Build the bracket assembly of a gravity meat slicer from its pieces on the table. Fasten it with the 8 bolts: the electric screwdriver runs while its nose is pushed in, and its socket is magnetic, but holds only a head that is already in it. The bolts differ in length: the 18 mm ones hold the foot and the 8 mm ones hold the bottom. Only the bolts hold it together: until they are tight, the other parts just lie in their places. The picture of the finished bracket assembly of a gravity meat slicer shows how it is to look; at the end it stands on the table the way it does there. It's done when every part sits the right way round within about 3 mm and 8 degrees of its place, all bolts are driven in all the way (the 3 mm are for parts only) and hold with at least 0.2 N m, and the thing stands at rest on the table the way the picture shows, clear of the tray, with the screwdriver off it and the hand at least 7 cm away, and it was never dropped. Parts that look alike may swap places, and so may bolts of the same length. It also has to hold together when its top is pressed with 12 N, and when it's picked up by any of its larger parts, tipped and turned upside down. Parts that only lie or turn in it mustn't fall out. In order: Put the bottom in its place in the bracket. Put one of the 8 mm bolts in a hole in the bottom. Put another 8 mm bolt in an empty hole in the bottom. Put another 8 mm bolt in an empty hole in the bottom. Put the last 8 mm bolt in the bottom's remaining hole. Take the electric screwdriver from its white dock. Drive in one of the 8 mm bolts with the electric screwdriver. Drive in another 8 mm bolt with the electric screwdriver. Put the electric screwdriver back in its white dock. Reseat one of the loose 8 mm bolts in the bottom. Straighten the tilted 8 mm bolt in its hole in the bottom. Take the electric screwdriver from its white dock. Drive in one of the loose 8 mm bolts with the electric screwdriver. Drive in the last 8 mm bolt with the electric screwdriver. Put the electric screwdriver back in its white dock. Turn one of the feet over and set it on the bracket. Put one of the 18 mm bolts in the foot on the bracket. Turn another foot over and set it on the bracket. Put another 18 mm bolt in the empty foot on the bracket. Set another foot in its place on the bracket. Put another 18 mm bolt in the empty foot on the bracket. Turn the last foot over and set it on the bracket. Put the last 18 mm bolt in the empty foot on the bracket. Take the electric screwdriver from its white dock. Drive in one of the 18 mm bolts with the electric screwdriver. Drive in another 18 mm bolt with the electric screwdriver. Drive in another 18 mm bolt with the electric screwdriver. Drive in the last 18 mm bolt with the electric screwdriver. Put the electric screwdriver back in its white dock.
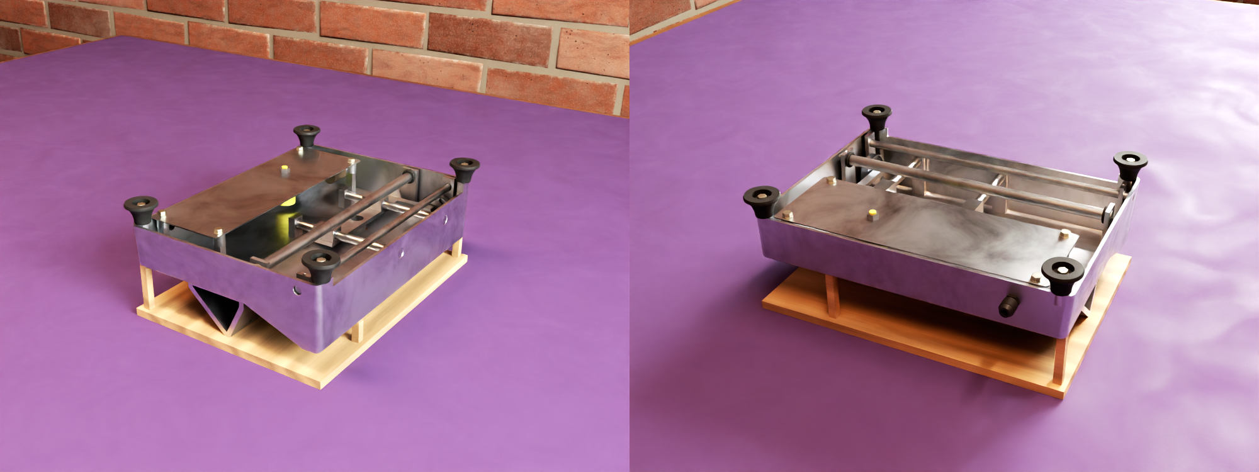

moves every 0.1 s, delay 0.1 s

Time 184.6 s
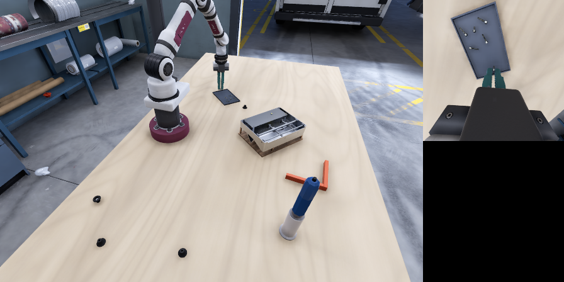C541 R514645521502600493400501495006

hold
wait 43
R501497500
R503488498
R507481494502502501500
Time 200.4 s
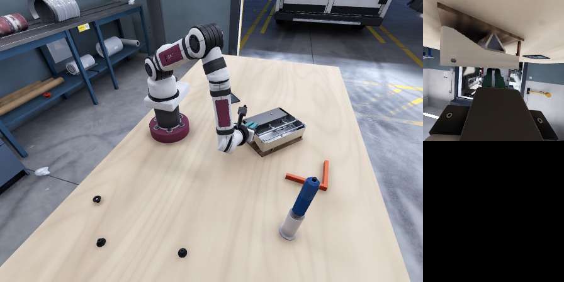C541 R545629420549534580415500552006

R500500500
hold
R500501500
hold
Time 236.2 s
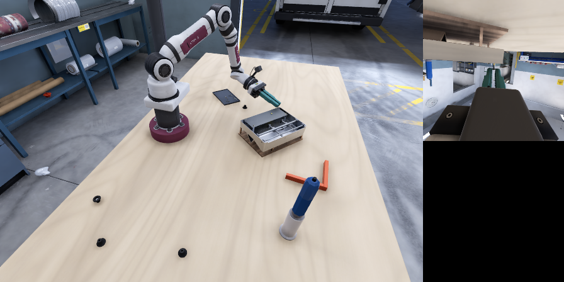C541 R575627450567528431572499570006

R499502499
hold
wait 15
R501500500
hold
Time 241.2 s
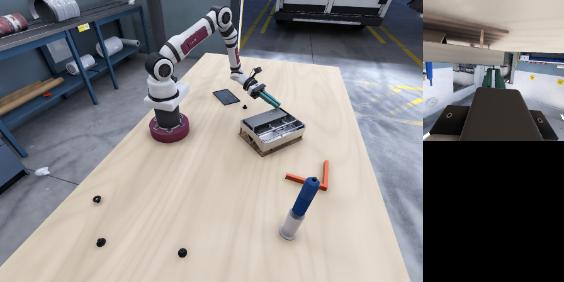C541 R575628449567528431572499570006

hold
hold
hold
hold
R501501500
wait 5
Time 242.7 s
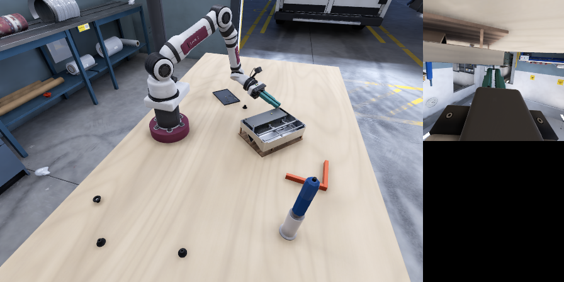C541 R575628449567528431572499570006

hold
hold
hold
hold
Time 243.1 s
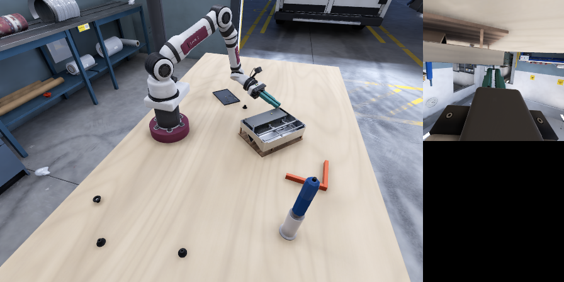C541 R575628449567528431572499570006

hold
R500501499
hold
hold
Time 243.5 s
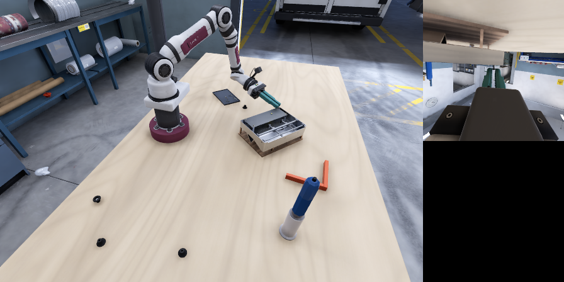C541 R575628449567528431572499570006

hold
hold
hold
hold
hold
hold
hold
hold
hold
R500501499
hold
hold
R500501499
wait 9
R501501500
hold
hold
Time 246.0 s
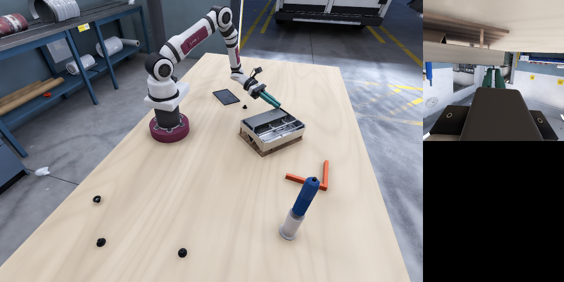C541 R576628449567528431572499570006

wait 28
R499500501
hold
R500500500
hold
hold
hold
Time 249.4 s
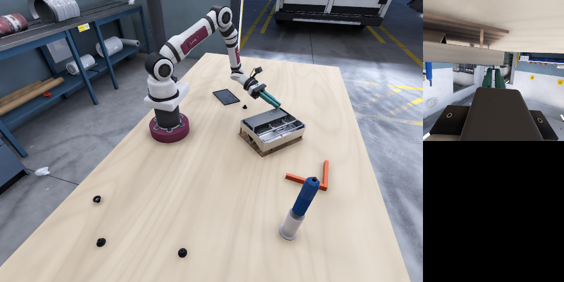C541 R575628449567528431572499570006

hold
hold
hold
hold
hold
hold
hold
hold
hold
hold
hold
hold
hold
hold
hold
hold
R499500501
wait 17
R500501500
R500502500
R500503500
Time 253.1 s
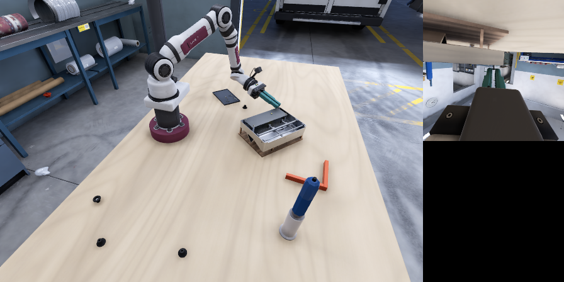C541 R575628449567528431572499570006

R500502500
hold
hold
R500501500
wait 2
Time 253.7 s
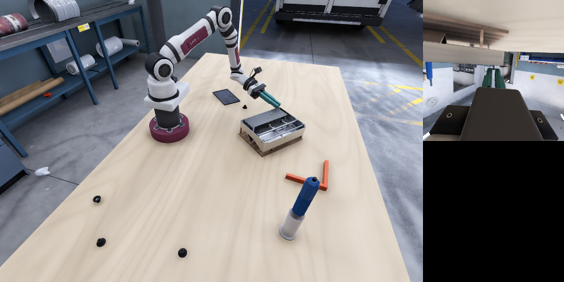C541 R575628449567528431572499570006

hold
hold
hold
hold
hold
hold
hold
hold
R499501500
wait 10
R500502500
hold
R501501499
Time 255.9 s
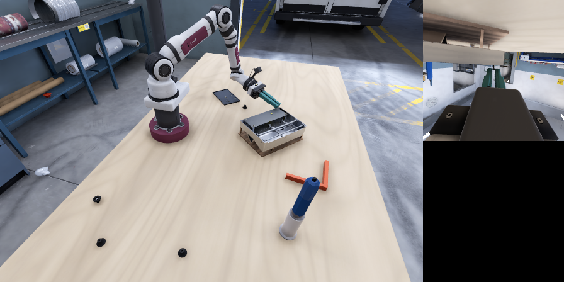C541 R575628449567527431572499570006

hold
hold
hold
hold
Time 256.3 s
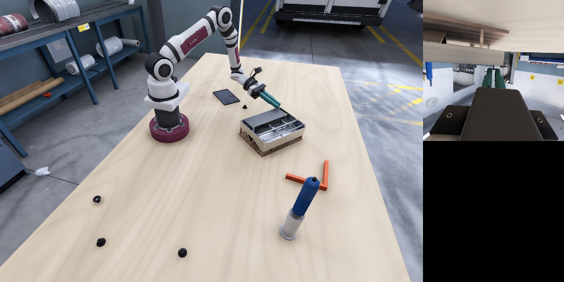C541 R575628449567528431572499570006

hold
hold
hold
hold
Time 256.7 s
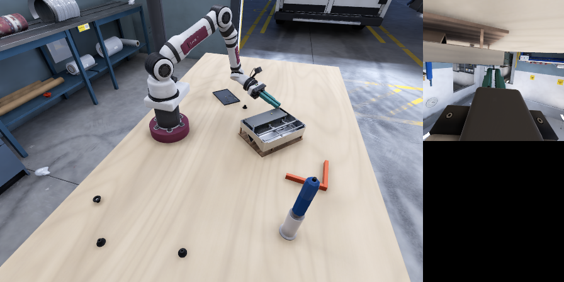C541 R575628449567528431572499570006

hold
hold
hold
hold
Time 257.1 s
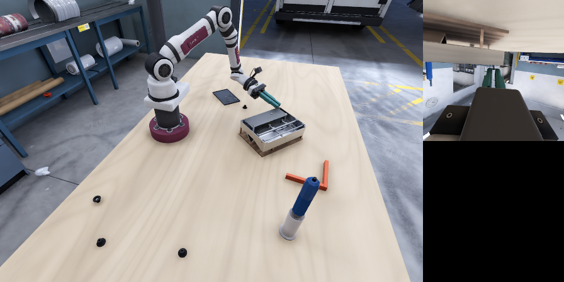C541 R575628449567528431572499570006

hold
R501501500
hold
hold
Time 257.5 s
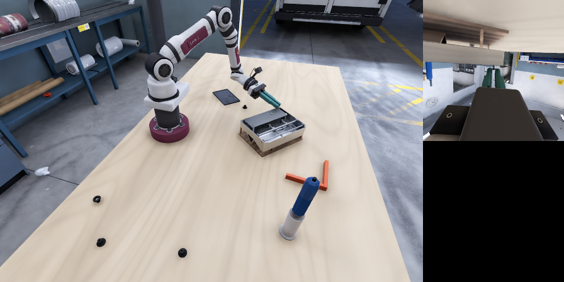C541 R575628449567528431572499570006

hold
hold
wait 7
R500501499
hold
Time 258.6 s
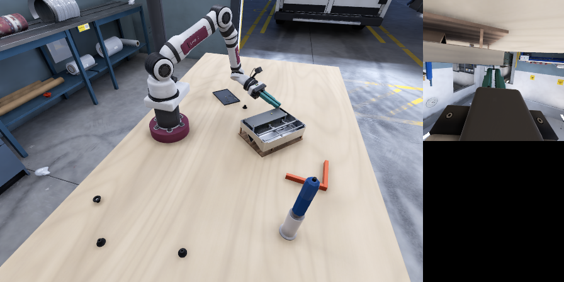C541 R575628449567528431572499570006

R499501499
hold
hold
hold
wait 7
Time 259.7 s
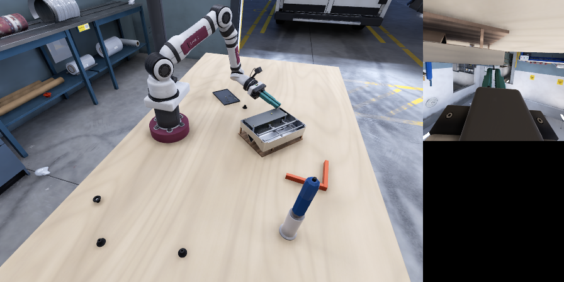C541 R575628449567528432571499570006

hold
hold
R499502500
R499501500
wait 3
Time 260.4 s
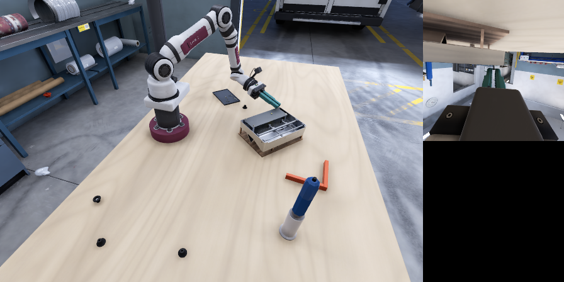C541 R575628449567528431572499570006

hold
hold
hold
hold
hold
hold
hold
hold
hold
R499500500
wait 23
R501500501
hold
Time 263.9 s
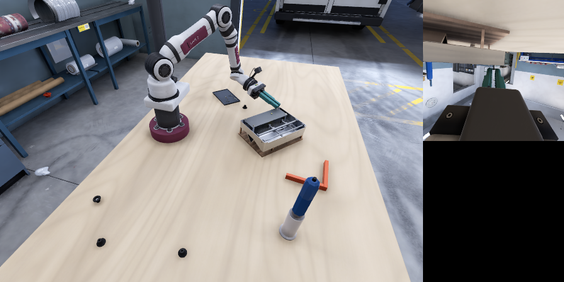C541 R575628449567528431572499570006

hold
hold
hold
hold
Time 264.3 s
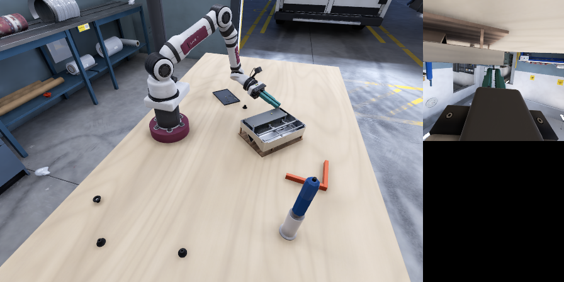C541 R575628449567528431572499570006

hold
hold
hold
hold
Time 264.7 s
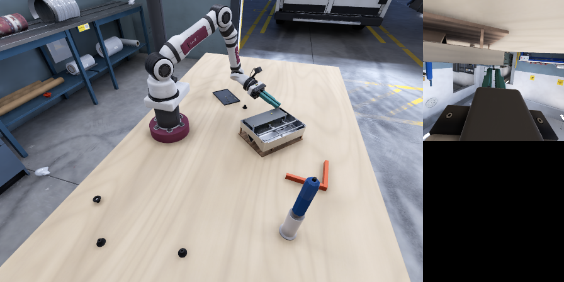C541 R575628449567528431572499570006

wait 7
R500501500
R500502500
hold
hold
hold
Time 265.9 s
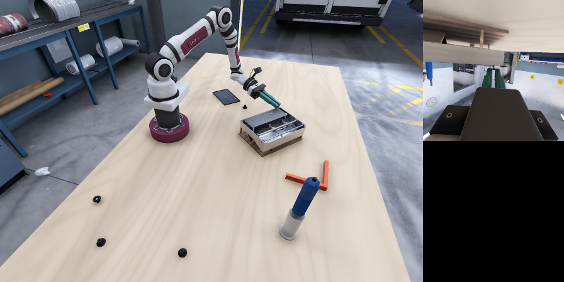C541 R575628449567527431572499570006

hold
R500501500
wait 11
R500501501
hold
hold
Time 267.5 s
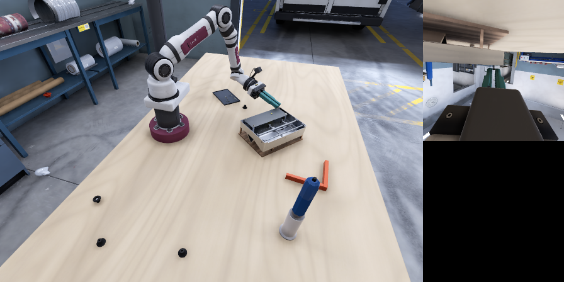C541 R575628449567528431572499570006

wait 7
R500501499
hold
R501501499
hold
hold
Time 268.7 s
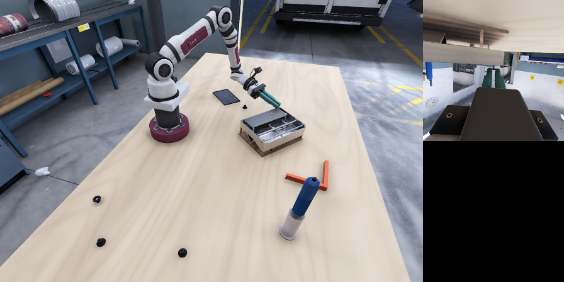C541 R575628449567528431572499570006

hold
hold
hold
hold
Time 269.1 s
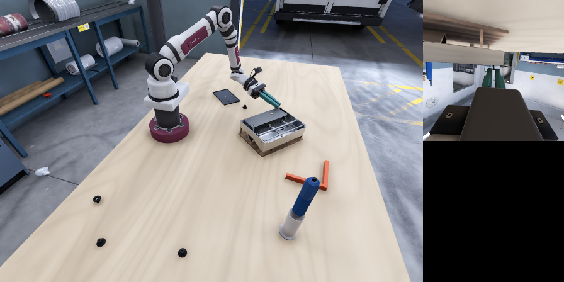C541 R575628449567528431572499570006

hold
hold
hold
hold
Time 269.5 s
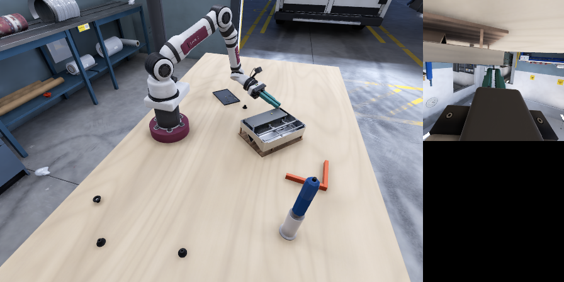C541 R575628449567528431572499570006

hold
R500502499
R500501499
R499501499
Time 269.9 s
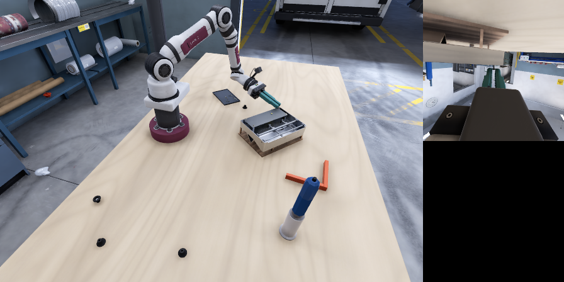C541 R575628449567528431572499570006

hold
hold
R500501499
hold
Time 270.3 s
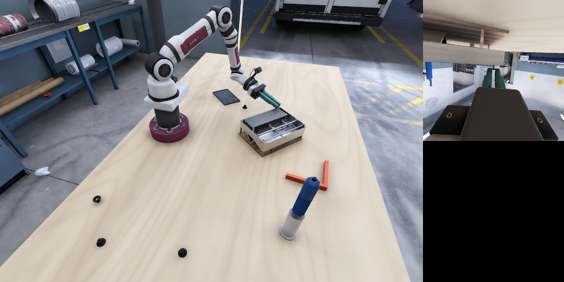C541 R575628449567528432571499570006

hold
hold
hold
hold
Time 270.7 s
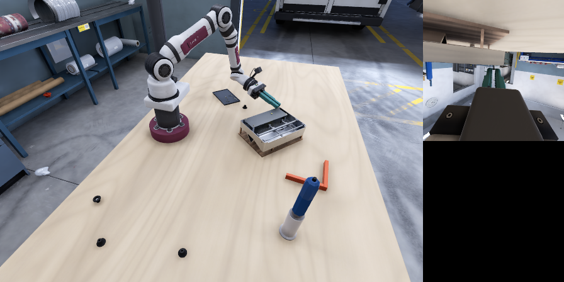C541 R575628449567528431572499570006

hold
hold
hold
hold
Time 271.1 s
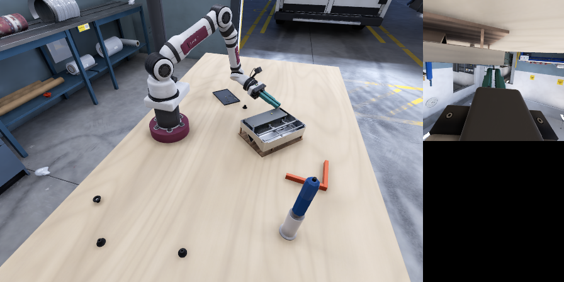C541 R575628449567528431572499570006

R501501499
hold
hold
hold
hold
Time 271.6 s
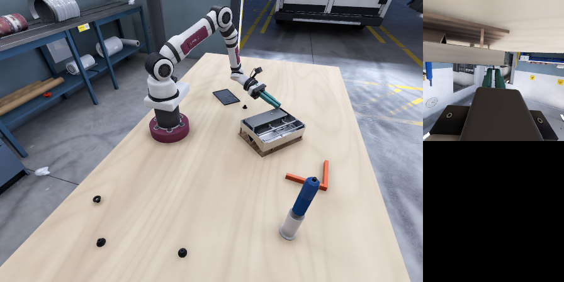C541 R575628449567528431572499570006

hold
hold
hold
hold
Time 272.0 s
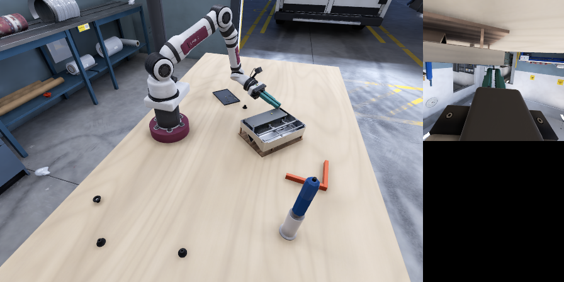C541 R575628449567528431572499570006

hold
hold
hold
hold
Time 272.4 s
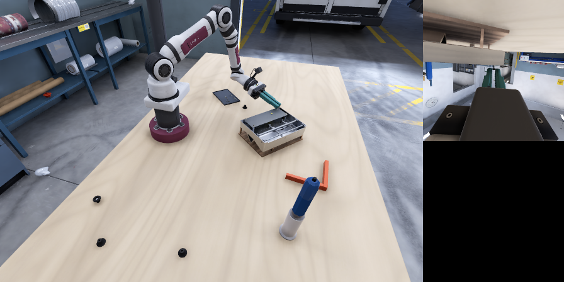C541 R575628449567528431572499570006

hold
R501501500
hold
hold
